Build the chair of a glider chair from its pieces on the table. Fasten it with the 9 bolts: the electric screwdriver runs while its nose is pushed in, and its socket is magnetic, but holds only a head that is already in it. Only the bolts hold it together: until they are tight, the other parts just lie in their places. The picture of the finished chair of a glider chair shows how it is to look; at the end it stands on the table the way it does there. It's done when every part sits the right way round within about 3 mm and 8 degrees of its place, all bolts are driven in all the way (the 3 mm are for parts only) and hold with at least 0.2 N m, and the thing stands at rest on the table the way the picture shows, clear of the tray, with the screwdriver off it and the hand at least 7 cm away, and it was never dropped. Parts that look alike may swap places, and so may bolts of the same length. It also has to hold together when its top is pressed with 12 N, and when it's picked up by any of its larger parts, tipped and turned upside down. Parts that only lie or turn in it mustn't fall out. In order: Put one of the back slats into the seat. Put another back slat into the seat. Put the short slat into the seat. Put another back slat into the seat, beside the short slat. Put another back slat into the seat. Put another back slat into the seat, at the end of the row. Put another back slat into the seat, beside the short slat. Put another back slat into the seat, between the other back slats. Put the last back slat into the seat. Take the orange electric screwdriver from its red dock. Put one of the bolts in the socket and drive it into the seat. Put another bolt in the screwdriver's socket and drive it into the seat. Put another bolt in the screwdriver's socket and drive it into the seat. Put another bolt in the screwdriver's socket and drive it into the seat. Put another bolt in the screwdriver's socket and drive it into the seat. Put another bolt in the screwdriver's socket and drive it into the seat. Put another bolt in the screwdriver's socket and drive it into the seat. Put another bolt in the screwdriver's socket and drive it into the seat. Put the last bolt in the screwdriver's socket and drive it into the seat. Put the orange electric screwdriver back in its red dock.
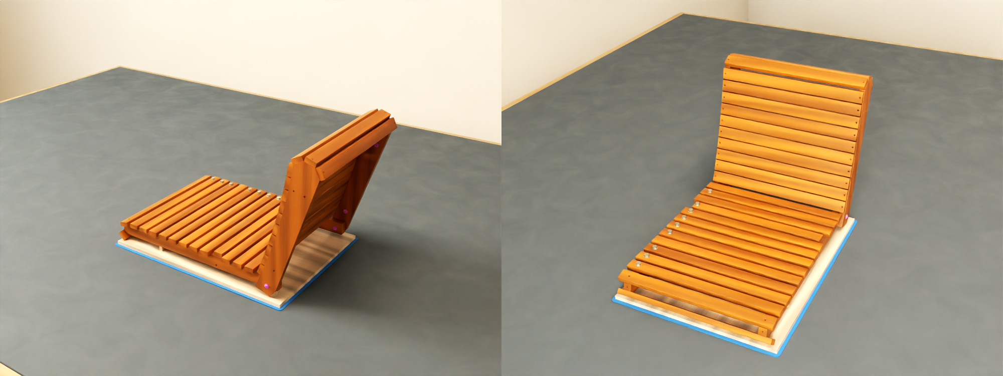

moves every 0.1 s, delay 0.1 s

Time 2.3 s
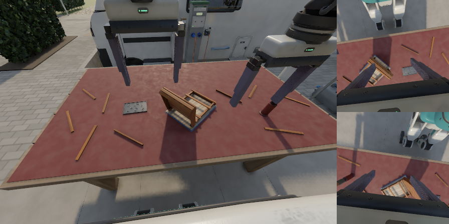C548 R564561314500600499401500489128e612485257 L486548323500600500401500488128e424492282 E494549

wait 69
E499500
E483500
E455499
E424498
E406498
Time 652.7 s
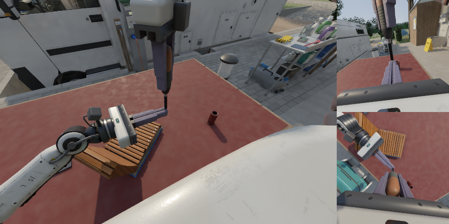C550 R496549316499600501533499594033e569494316 L496578317585516549550500413002e390583227 E475550

R500500500499482499500
R500500499500482499500
R500501499500483500500
R500501499499483500500
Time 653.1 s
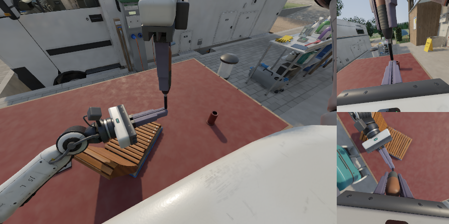C550 R496549316500600501504499600033e569496318 L496578317585516549550500413002e390583227 E475550

R500500500499483500500
R500500500500483500500e500502501
R500501499500483500500
R500501499499482500500
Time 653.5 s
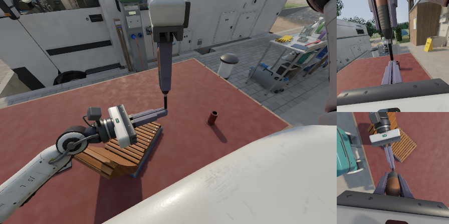C550 R495549316499600501478499598033e568498319 L495578317585516550550500414002e390583227 E475550

R500500500499482500500
R500500500500483500500
R500500500500483500500
R500500500500483500500
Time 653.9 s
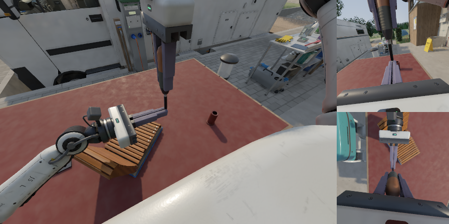C550 R495549317499600501456499590033e568499320 L495577317585516550550500414002e390583227 E475550

R500499500500483500500
R500499500500483500500e499501501
R500499499500483500500
hold
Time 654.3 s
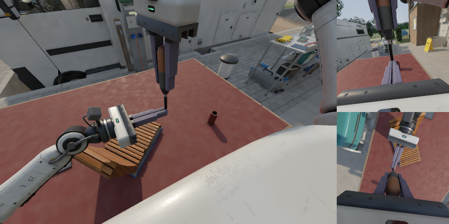C550 R495549317499600500434499575033e568501321 L495577317585516550550500414002e390583227 E475550

R500500500500502500500
R500500500499506500500
R500499499
R500499499500501500500
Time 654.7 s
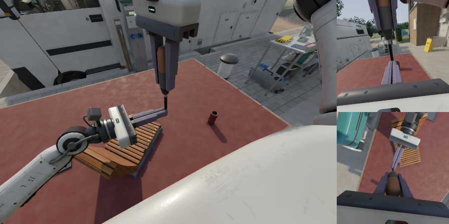C550 R495549317499600500434500575033e568501321 L496578317585516550550500413002e390583227 E475550

hold
hold
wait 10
L500500500500499500514
L500500500500499500506
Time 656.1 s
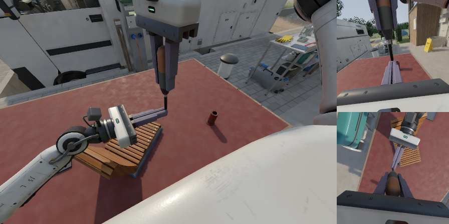C550 R495549317499600500434499575033e568501321 L496578317585516550550500414002e390583227 E475550

hold
hold
R500498500
R500497500
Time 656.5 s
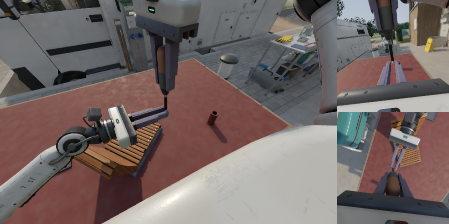C550 R495549316499600500434500575033e568501321 L495577317585516550551500414013e390583227 E475550

R500495500
R499492501
R499491502
R499492503
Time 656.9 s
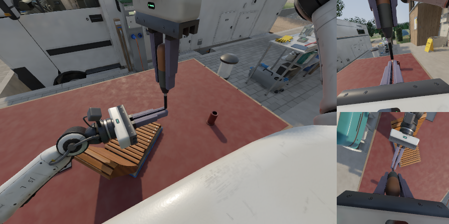C550 R495547317499600500434500575033e567501320 L495578317585516550551500414006e390583227 E475550

R499493503
R499495502e499494496
R499497501
hold
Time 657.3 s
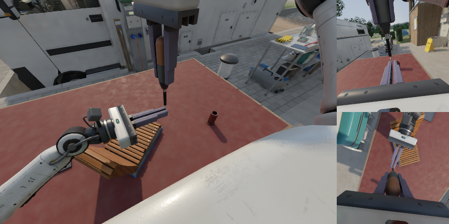C550 R495544318500600500434500575033e567498319 L496577317585516550551500414006e390583227 E475550

hold
hold
hold
hold
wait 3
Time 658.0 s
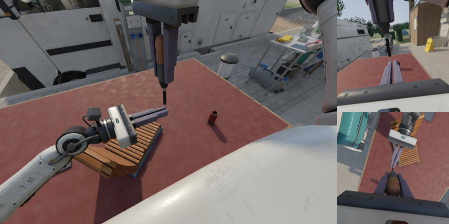C550 R495544318499600500434500575033e567498319 L496577317585516550551500414006e390583227 E475550

hold
hold
hold
hold
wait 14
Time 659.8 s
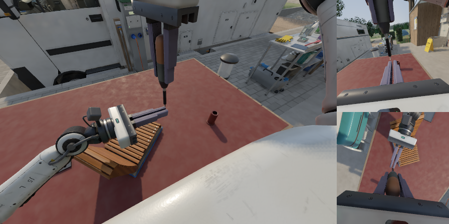C550 R495544318499600500434500575033e567498319 L496577317585516550551500414006e390583227 E475550

hold
hold
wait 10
R499500500
R498502500500501500500 L498500499
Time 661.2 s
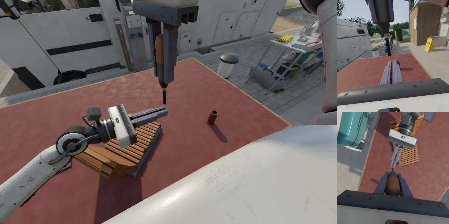C550 R495544318499600500434500575033e567498319 L496577317585516550551500414006e390583227 E475550

R497505498500503500500 L496501499
R494512496500504500500e497499501 L489502499499501501500
R491519495500506500500 L481503499498500503500
R489525495500508499500 L470503502496499505500
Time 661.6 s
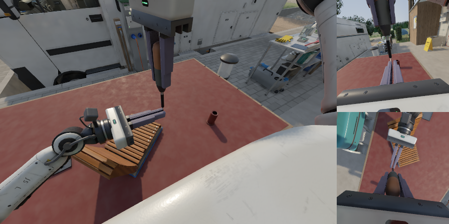C550 R492548317498600501438499578033e566499320 L492579316585518549550499414006e389583225 E475550

R489530494499509498500 L461505504494499507500
R487528494499510500500 L455514504491500509500
R487526494500510501500 L452516503491500510503
R487526494500509501500 L451517499490499511500
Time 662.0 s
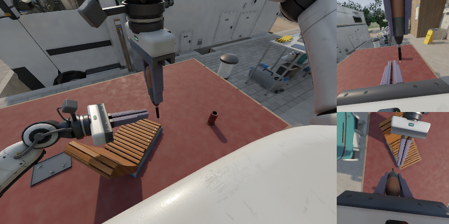C550 R487561314500600500450500586033e562501322 L475583317582533548551496414006e383576222 E475550

R486527494500509500500 L450516497490499512500
R487526495500510500500e486504502 L450516495491499512500
R488526495500510500500 L450517494491499511500
R488526494500509500500 L450518493490498511500
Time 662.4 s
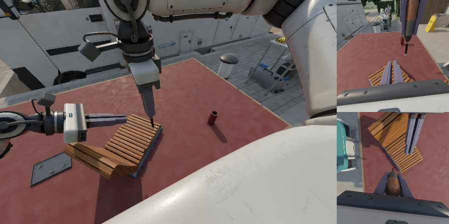C550 R482573312500600500463500593033e556504323 L453590316574552543554493416007e377567218 E475550

R488527494500509500500 L451519492490498512503
R489527496500509500500 L451520490491498512500
R490527496500509501500 L450520488491498512500
R491526497500509501500 L449518488491498512500
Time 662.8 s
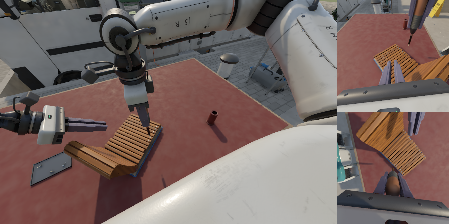C550 R476585310500600500476500597033e549508325 L431598312562569536558491419010e374561215 E475550

R492524497500508500500 L449518488490498511500
R495519498500505500500 L451517488491498512500
R497514498500503500500 L452517487491498512500
R499507498e498500500 L451517487491498512500
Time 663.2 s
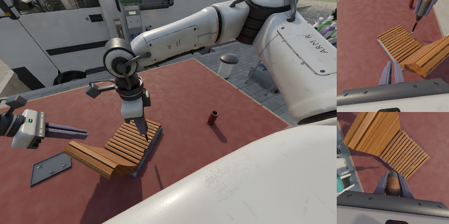C550 R474595309500600500486500599033e545513326 L410606307548583527562490422010e372557213 E475550

R500503499 L451518486491497512500
L451518484492497512500
L452518483492498513500
L453518482492498513500
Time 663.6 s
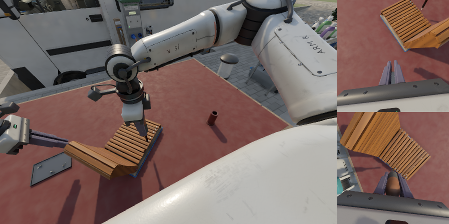C550 R473597309500600500487500599033e544513326 L388614300532593518566491426010e371554213 E475550

L454519480492497512500
R500499500 L454519478492497512500
L456519477492497513500
L460520476492497513500
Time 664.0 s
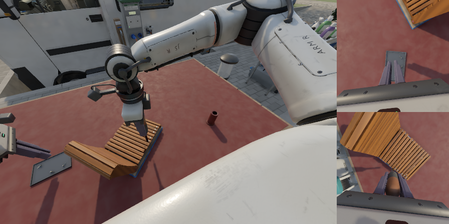C550 R474597309500600500487500599033e544513326 L368622291514599507570495429010e371553212 E475550

L464521475493498512500e498497494
L472519478495498509500
L480515483497498507500
L490511489498499504500
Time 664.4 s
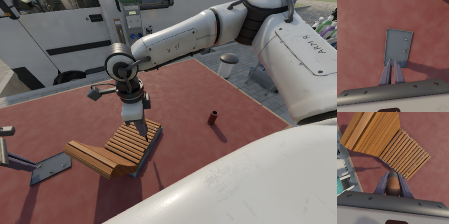C550 R474597309500600500487500599033e544513326 L354630281499600498573499432010e370552210 E475550

L497507496
hold
hold
hold
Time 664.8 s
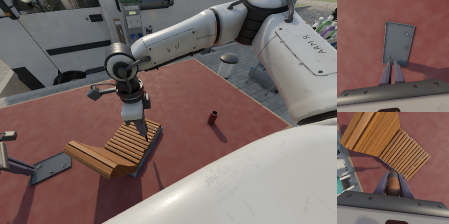C550 R474597309500600500487500599033e544513326 L352632279497600497573500432010e370553209 E475550

hold
L500500500
hold
hold
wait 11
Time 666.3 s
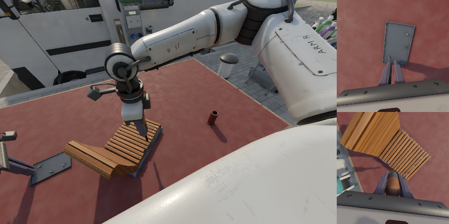C550 R474597309500600500487500599033e544513326 L352632279497600497573500432010e370553209 E475550

hold
hold
hold
R499501500
R496505500
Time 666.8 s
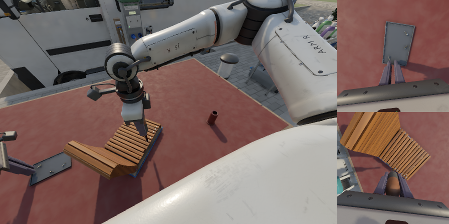C550 R473597309500600500487500599033e544513326 L352632279497600497573500432010e370553209 E475550

R494508500
R496506500
R499503501
R500503500
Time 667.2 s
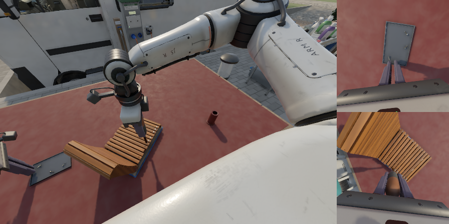C550 R472600309500600500487500599033e542514326 L352633279497600497573500432010e370553209 E475550

R500503500
R500503500
R500504500
hold
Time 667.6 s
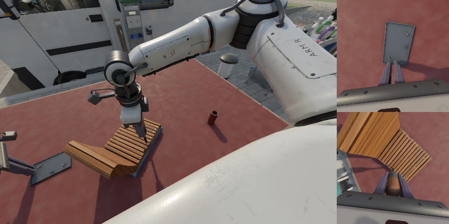C550 R472600309500600500487500599033e542515326 L352632279497600497573500432010e370553209 E475550

hold
hold
hold
hold
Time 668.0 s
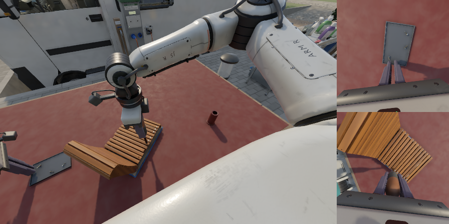C550 R472601309500600500487500599033e542515326 L352633279497600497573500432010e370553209 E475550

hold
R500499500
hold
hold
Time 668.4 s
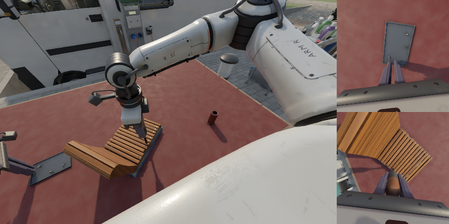C550 R472601309500600500487500599033e542515326 L352632279497600497573500432010e370553209 E475550

R500499499
hold
R500501499
R500503500
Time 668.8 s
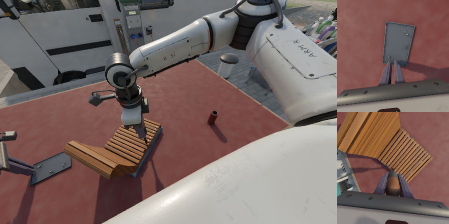C550 R472602308500600500487500599033e542516326 L352632279497600497573500432010e370553209 E475550

R500504500
R500504500
R501506500
R501506500
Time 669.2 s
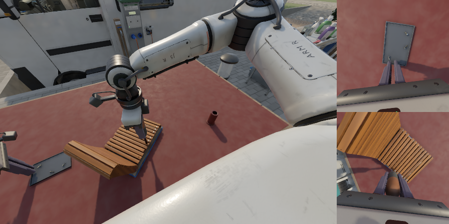C550 R472602308500600500487500599033e541516326 L352632279497600497573500432010e370553209 E475550

hold
hold
R501505500500500500500
R501505501
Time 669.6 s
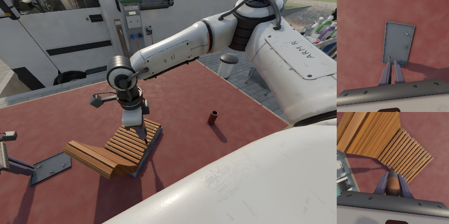C550 R472603308500600500487500599033e542516326 L352633279497600497573500432010e370553209 E475550

hold
R501504501
hold
R501504500 L500500500
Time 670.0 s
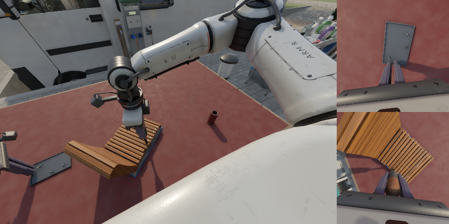C550 R472603309500600500486500599033e542516327 L352632279497600497573500432010e370553209 E475550

hold
R500504499
R500505500
hold
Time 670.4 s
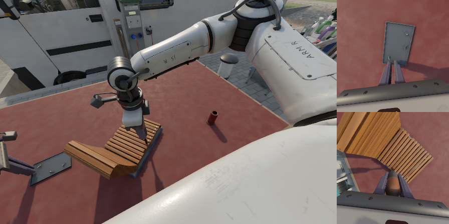C550 R472603308500600501487499599033e541516326 L352632279497600497573500432010e370553209 E475550

hold
R500504501
R501504501
hold
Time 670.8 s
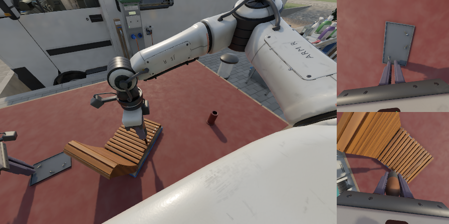C550 R472603309500600500487500599033e542517327 L352632279497600497573500432010e370553209 E475550

hold
hold
hold
hold
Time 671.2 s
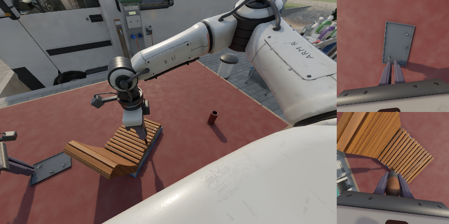C550 R472603309500600500486500599033e542517327 L352632279497600497573500432010e370553209 E475550

hold
hold
hold
hold
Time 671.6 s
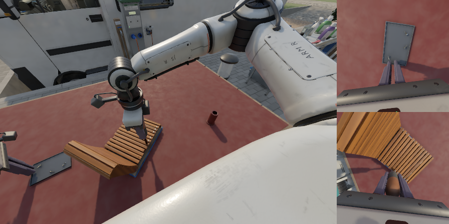C550 R472603309500600500486500599033e542517327 L352632279497600497573500432010e370553209 E475550

hold
hold
hold
hold
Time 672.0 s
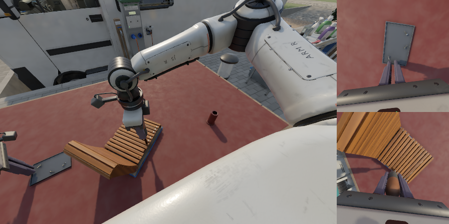C550 R472604309500600500486500599033e542517327 L352632279497600497573500432010e370553209 E475550

hold
hold
R501505500
R501506500
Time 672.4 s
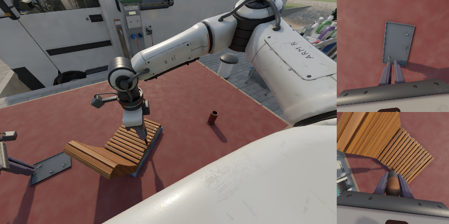C550 R472604309500600500487500599033e542517327 L352632279497600497573500432010e370553209 E475550

hold
hold
R501505500
hold
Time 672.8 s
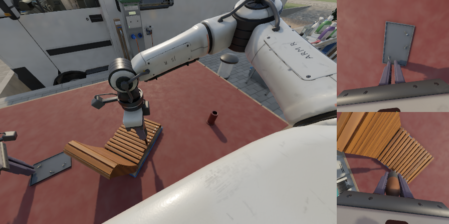C550 R472604309500600500485500599033e542517327 L352632279497600497573500432010e370553209 E475550

hold
R501505501
hold
R501506500
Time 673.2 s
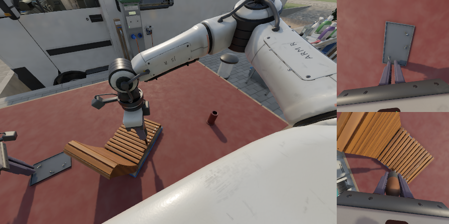C550 R472604309500600500486500599033e542517327 L352632279497600497573500432010e370553209 E475550

hold
hold
hold
hold
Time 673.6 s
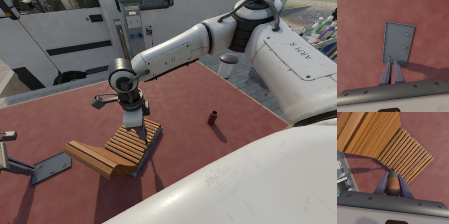C550 R472604309500600500487500599033e542517327 L352632279497600497573500432010e370553209 E475550

hold
hold
hold
hold
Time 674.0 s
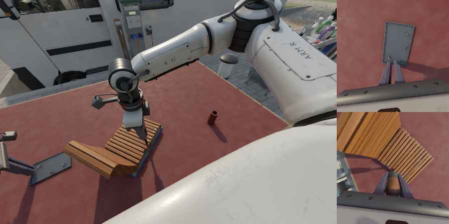C550 R472604309500600500487500599033e542517327 L352632279497600497573500432010e370553209 E475550

hold
hold
hold
hold
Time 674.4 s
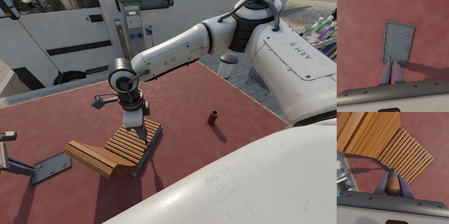C550 R472604309500600500487500599033e542517327 L352632279497600497573500432010e370553209 E475550

hold
hold
hold
hold
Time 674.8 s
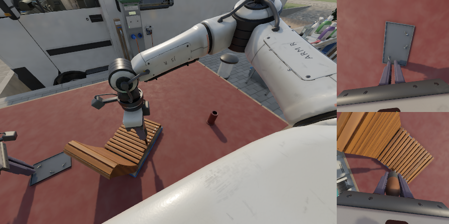C550 R472604309500600500487500599033e542517327 L352632279497600497573500432010e370553209 E475550

hold
hold
hold
hold
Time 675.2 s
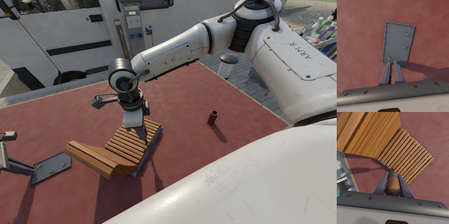C550 R472604309500600500487500599033e542517327 L352632279497600497573500432010e370553209 E475550

hold
hold
hold
hold
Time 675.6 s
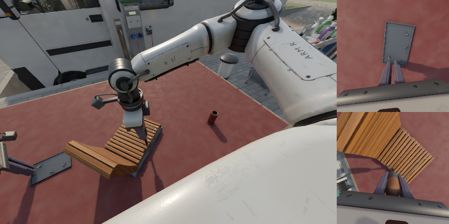C550 R472604309500600500487500599033e542517327 L352632279497600497573500432010e370553209 E475550

hold
hold
hold
hold
